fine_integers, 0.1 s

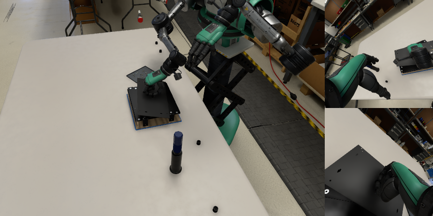R 538 131 74, 7 -3 -100, 92 -37 8, 0, tips 19 38 109, 19 55 108, 6 45 63, -10 43 56, -22 42 51. L 416 308 340, 0 0 -100, -100 0 0, 96, tips 15 12 123, 21 -106 124, 4 -106 125, -13 -107 122, -28 -104 102. Base. Camera 965 905 819, -39 -62 -68, -85 53 1
53773,13065,7430,25500,17210,608,0,1882,3756,10908,1877,5471,10756,647,4479,6278,-1028,4323,5614,-2182,4217,5104,41627,30831,33975,-22217,22180,-7,9600,1502,1198,12309,2111,-10566,12424,395,-10620,12530,-1256,-10691,12154,-2815,-10440,10220,0,0,0

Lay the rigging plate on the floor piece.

53801,13076,7389,25347,17369,648,0,2170,6250,8625,2298,3717,9487,645,4482,6272,-1041,4346,5598,-2154,4178,5115,41573,30821,34000,-22213,22175,-11,9600,1502,1198,12309,2111,-10566,12424,395,-10620,12530,-1256,-10691,12154,-2815,-10440,10220,0,0,0
